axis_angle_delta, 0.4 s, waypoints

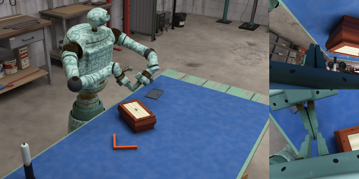R 451 -54 148, 29 51 -81, 87 -50 0, 15. L 461 -38 133, -36 -63 -69, 87 -50 0, 2. Base. Camera 1489 -1600 1087, -49 75 -45, 83 55 2

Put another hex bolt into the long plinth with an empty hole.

right position: 0.0 0.0 0.0; gripper: 0.0
left position: -0.1 0.0 0.0; rotation: 0.99 -0.13 -0.05 0.5; gripper: 1.7
base: 0.0 0.0 0.0
